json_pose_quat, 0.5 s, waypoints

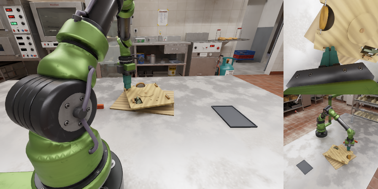R 480 -65 59, 0 0 -100, -79 -62 0, 5. Camera -174 -122 314, 90 -2 -43, -3 -100 -1
{"arm": {"position": [0.480, -0.065, 0.059], "rotation": [0.001, -0.899, 0.438, -0.002], "gripper": 0.005}}

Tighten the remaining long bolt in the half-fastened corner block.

{"arm": {"position": [0.477, -0.065, 0.059], "rotation": [0.000, -0.806, 0.592, -0.002], "gripper": 0.007}}
